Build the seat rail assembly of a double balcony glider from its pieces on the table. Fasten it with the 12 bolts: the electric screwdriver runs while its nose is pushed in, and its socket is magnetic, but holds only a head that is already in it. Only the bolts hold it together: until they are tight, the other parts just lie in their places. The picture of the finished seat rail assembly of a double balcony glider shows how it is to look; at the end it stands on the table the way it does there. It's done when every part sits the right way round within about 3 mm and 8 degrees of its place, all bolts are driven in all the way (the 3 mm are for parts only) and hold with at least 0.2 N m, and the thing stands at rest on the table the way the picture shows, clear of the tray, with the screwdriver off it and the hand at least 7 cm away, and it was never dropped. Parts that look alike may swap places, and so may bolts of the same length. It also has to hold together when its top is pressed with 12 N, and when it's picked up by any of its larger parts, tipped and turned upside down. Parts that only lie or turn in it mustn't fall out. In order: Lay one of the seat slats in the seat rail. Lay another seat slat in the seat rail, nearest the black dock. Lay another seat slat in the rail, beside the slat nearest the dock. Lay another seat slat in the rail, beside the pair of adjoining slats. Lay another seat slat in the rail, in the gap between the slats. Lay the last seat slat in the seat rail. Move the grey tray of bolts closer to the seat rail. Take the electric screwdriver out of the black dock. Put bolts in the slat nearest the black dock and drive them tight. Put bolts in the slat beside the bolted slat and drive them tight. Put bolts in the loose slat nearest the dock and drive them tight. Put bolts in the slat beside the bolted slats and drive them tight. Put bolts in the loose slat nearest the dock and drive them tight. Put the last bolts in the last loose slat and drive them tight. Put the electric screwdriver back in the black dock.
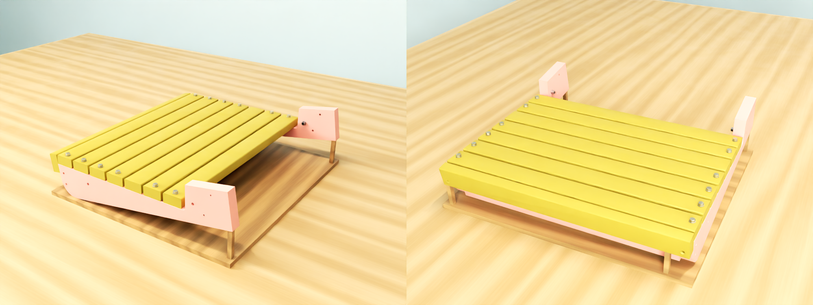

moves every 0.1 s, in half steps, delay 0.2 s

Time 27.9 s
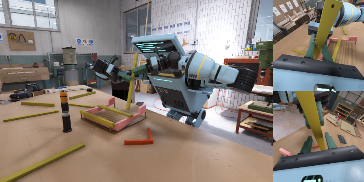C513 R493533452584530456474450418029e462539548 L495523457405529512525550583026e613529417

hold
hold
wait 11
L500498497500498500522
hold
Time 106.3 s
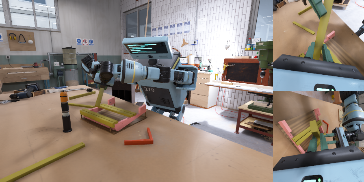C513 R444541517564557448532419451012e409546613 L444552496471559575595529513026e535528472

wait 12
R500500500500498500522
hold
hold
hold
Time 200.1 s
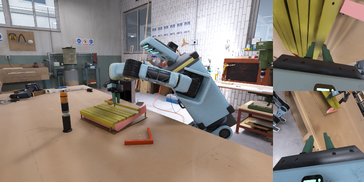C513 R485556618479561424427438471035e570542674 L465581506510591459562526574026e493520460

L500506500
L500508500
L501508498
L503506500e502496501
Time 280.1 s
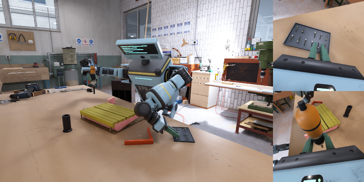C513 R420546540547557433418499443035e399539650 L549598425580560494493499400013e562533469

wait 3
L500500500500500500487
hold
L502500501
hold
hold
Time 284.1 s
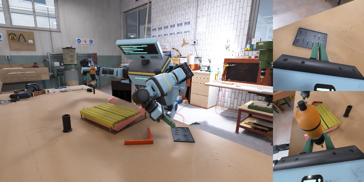C513 R420546540547557433418499443035e399539650 L540582426570571494487504401006e564523470

L440478512513512533500
L442482513511512531500
L442484513513512533500
L442486513513512533500
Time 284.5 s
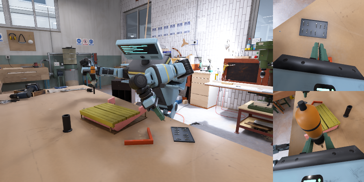C513 R420546540547557433418499443035e399539649 L527576428551586495476508403006e565519471

L443488512511512531500
L441490511511512531500
L441492511514512531500
L439494511514512531500
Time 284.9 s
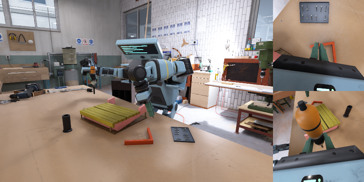C513 R420546540547557433418499443035e399539649 L514573431529596499465510407006e565519471

L437498513511512531500
L438500515511512531500
L441500515513512533500
L442500513513512533500
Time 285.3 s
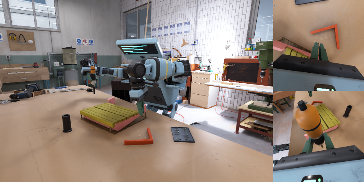C513 R420546540547557433418499443035e399539649 L501572434506600507454509412006e562522471

L442500513513512533500
L442500513513510533500
L439502514513510533500
L441506515511512531500
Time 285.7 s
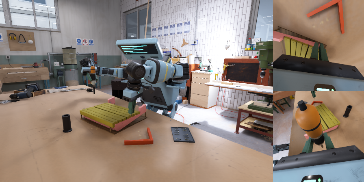C513 R420546540547557433418499443035e399539649 L488572437484597518445506417006e560527470

L446508511509512527500
L454512508509508524500
L465518506507506518500
L480522503504504511500
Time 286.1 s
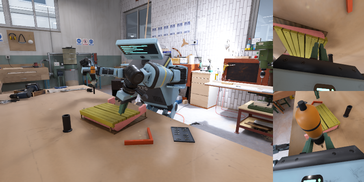C513 R420546540547557433418499443035e399539649 L476573439465590528437499422006e556532471

L492518501
L498514499
L500508500499500502500
L499506502
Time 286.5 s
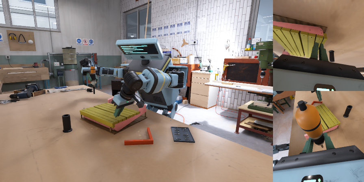C513 R420546540547557433418499443035e399539649 L472577440460586531435497424006e554536471

L502506501
L502506501
L503504500
L501504498
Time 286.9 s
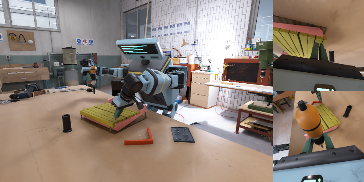C513 R420546540547557433418499443035e399539649 L472579440459586531435496424006e555536470

hold
hold
hold
hold
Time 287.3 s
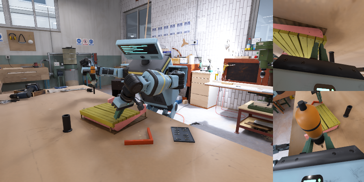C513 R420546540547557433418499443035e399539649 L472580440459586531435496424006e555537470

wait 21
L500504500
L498508499
L498508499
L497504500
L499502502
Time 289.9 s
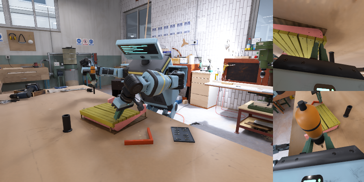C513 R420546540547557433418499443035e399539649 L472581439459586531435497424006e554537470

L500502500
L501504498
L501504498
L500504500
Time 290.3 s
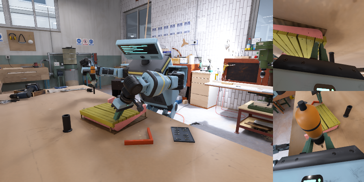C513 R420546540547557433418499443035e399539650 L472581439459586531436496424006e554538470

L500504500
L500506500
L498506499
L500508500
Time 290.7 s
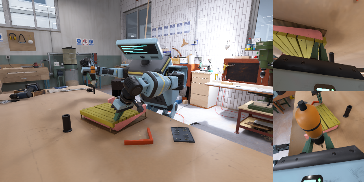C513 R420546540547557433418499443035e399539649 L472582439459586531435496424006e554538470

L501508498
L501508498
L501506498
L502502501
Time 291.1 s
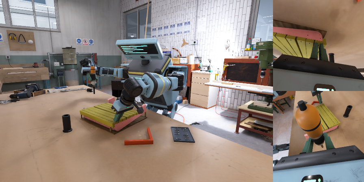C513 R420546540547557433418499443035e399539650 L472584439459586531435497424006e554539470

hold
L500500500
hold
hold
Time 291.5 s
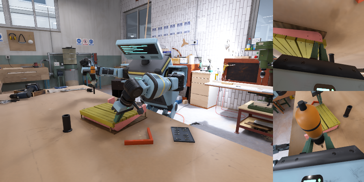C513 R420546540547557433418499443035e399539649 L472584439459586531436496424006e555539470

hold
hold
hold
hold
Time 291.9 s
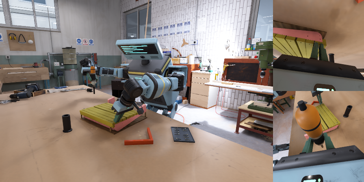C513 R420546540547557433418499443035e399539649 L472584439459586531435496424006e554539470

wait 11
L500498500
L500496500
hold
hold
hold
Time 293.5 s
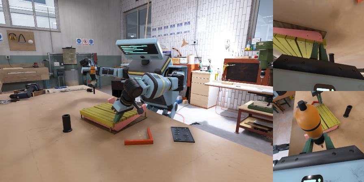C513 R420546540547557433418499443035e399539649 L472584439459586531435497424006e554539470

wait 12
L500500500500500500514
L500500500500500500505
hold
hold
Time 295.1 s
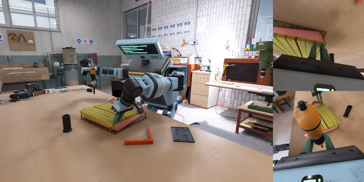C513 R420546540547557433418499443035e399539649 L472584439459586531435496424014e554539470

hold
hold
hold
hold
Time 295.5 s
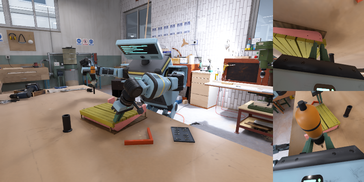C513 R420546540547557433418499443035e399539649 L472584439459586531435497424011e554539470

hold
hold
hold
hold
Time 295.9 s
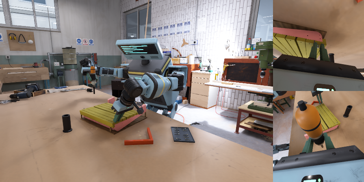C513 R420546540547557433418499443035e399539649 L472584439459586531435497424011e554539470

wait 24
R500496497 L500496500
R499490484500504500500 L502480501
R498484466500510500500 L506462499500500497505
R496484439500518500500 L520458493494498488500
R495490418500526500500 L537464488489494479500
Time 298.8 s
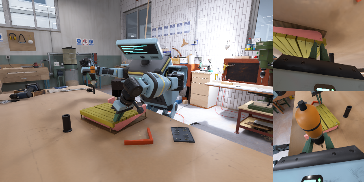C513 R420545537545557432417500444035e398539646 L472581439459586531435497424011e554537470

R495494405500530500500 L552474485485492473497
R492496398497534500500 L563484483483492469500
R495500398497534500500e498476423 L569492482482492468500
R497506399499532502500 L569494482482492468500
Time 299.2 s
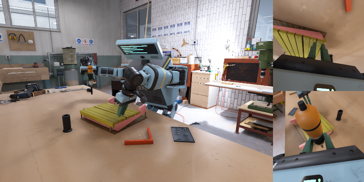C513 R419543519531558425408500461035e396536631 L481574437473594521439500421013e558529470

R498510398499532502500 L569496480483492467500
R498514400500532500500 L567500478484492468500
R496516414498530499500 L564500479483492467500
R496518434497524500500 L563500480483492467500
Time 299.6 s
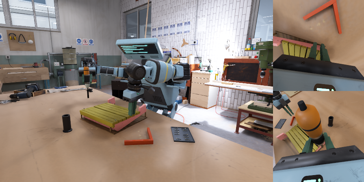C513 R418545497513558419401500484035e398532612 L496573432496600507444504417013e563524470

R496524459499514502500e510498464 L563500483483492467500
R497524480499508502500 L568500484482492468500
R500516493 L568502484482492468500
R503510500 L568506484483492467500
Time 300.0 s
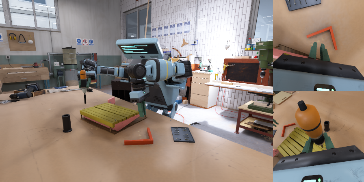C513 R417550484501557418400500499035e400531603 L510574428520598495451505413013e566520470

R502506501 L567512486483492467500
R499506502 L568514484483492467500
R499506502 L568518484483492467500
R499506502 L567524486483492467500
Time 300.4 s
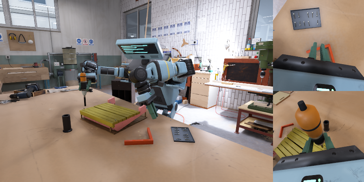C513 R418552483500557418400499500035e400532603 L524575425544588484457505410013e568520470

R500504503 L564532486482492468500
L559538485483492469500e495516496
R502500501 L556552490485492471500
L546562492487494477500
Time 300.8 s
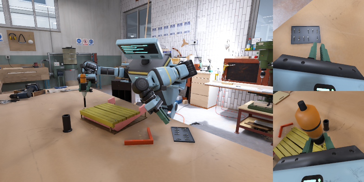C513 R417554484500557418400499500035e400533603 L539581422565573477464502407013e569523469

R500500500 L529558495493498487500
L512540494496500495500
L502520497
L500506500500500500500
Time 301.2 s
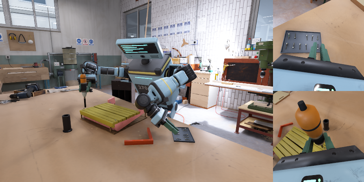C513 R417554484500557418400499500035e400533603 L547593420575560474467500405013e567529468

L500500500
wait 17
R499498502
R495500504
R491502506
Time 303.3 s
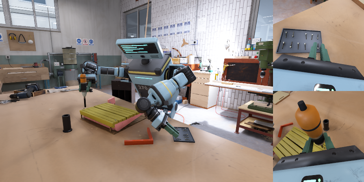C513 R417554484500557418400499500035e400533603 L547595419575560474467500405013e567530468

R491502506
R492502504
R495502504
R498504503
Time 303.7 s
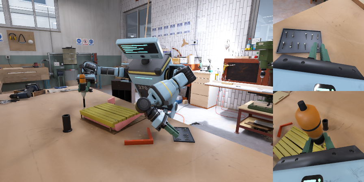C513 R416555485500557418400499500035e399533605 L547595419575560474467500405013e567530468

R499504502
R500504500
hold
hold
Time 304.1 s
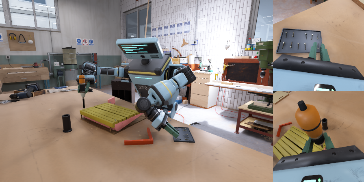C513 R415556485500557418400499500035e399534605 L547595419575560474467500405013e567530468

R500500500
hold
hold
hold
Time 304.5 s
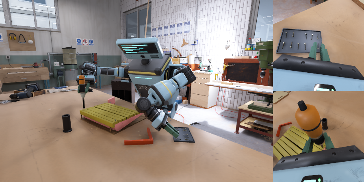C513 R415556485500557418400499500035e399534605 L547595419575560474467500405013e567530468

hold
hold
hold
hold
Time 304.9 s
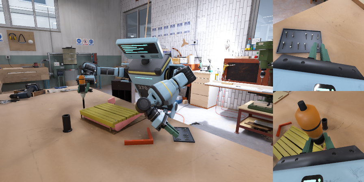C513 R415556485500557418400499500035e399534605 L547595419575560474467500405013e567530468

hold
hold
hold
hold
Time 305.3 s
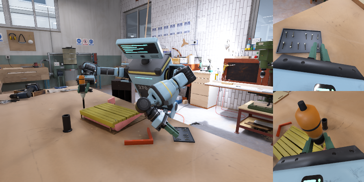C513 R415556485500557418400499500035e399534605 L547595419575560474467500405013e567530468

R502502501
R502504501
R502508501
hold
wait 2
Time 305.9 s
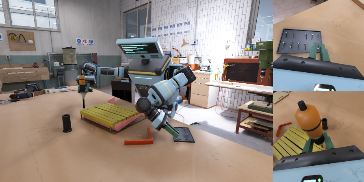C513 R415556485499557418400499500035e399534605 L547595420575560474467500405013e567530468

hold
hold
R501502498
R501500498
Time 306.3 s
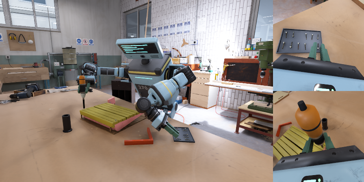C513 R415556485499557418400499500035e399534605 L547595420575560474467500405013e567530468

hold
hold
R500502500
hold
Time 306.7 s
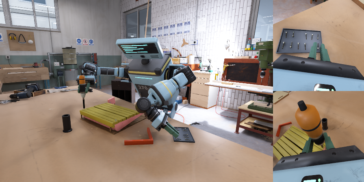C513 R415556485499557418400499500035e399534605 L547595420575560474467500405013e567530468

hold
hold
hold
hold
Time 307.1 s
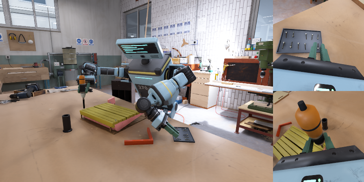C513 R415556485499557418400499500035e399534605 L547595420575560474467500405013e567530468

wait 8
R498500499
hold
hold
R501500498
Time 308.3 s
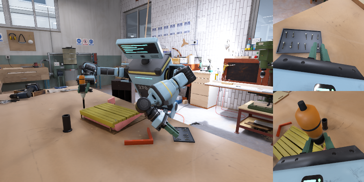C513 R415556485500557418400499500035e399534605 L547595420575560474467500405013e567530468

R502498497
R504498498
R504498501
R505498504
R502498504
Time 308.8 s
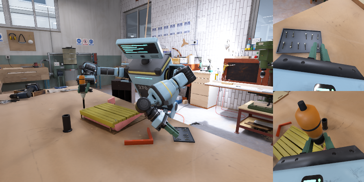C513 R415556485499557418400499500035e399534605 L547595419575560474467500405013e567530468

R500498503
R498500503
R496500502
hold
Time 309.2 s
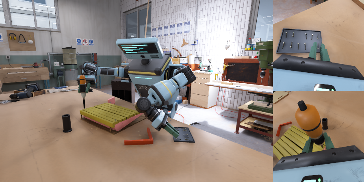C513 R416556485499557418400499500035e399534605 L547595419575560474467500405013e567530468

R496500499
R497500498
R498500496
R501500496
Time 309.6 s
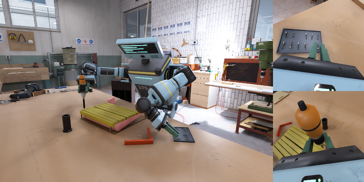C513 R415556485500557418400500500035e399534605 L547595420575560474467500405013e567530468

hold
R503500500
R504500501
hold
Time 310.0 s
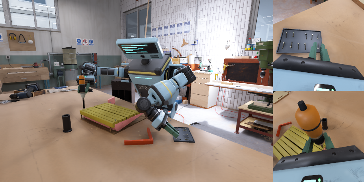C513 R415556485500557418400499500035e399534605 L547595420575560474467500405013e567530468

R503500502
R500500503
hold
R496500502
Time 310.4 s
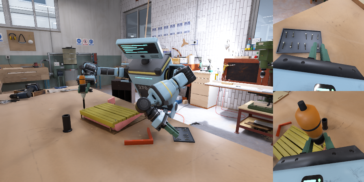C513 R415556485499557418400499500035e399534605 L547595419575560474467500405013e567530468

hold
R498502499
R500500497
R502500497
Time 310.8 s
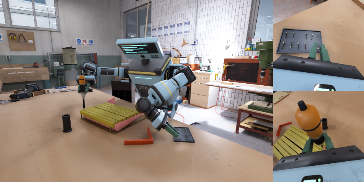C513 R415556485500557418400499500035e399535605 L547595420575560474467500405013e567530468

hold
R503500500
R503500502
hold
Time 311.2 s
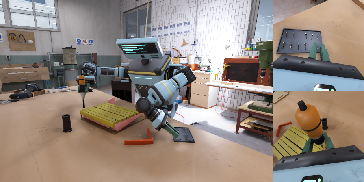C513 R415556485499557418400499500035e399534605 L547595420575560474467500405013e567530468

R500500503
R499500502
R497500500
R497500498
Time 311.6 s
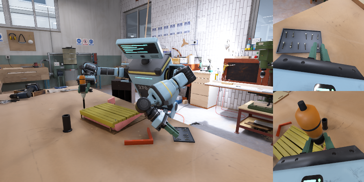C513 R415556485499557418400499500035e399535605 L547595420575560474467500405013e567530468

R500500497
hold
hold
R502500501
